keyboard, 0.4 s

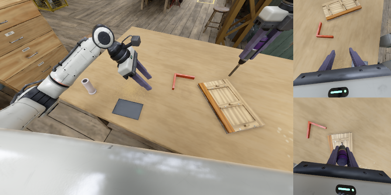R 447 288 411, 0 100 0, 100 0 -6, 29. L 9 384 341, 57 82 -1, -2 0 -100, 60. Base. Camera 520, 0 84 55, 100 0 0

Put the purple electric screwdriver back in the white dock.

R> a32 w24 q3 x29 L> a27 r1 q3 B 0 0 10.2
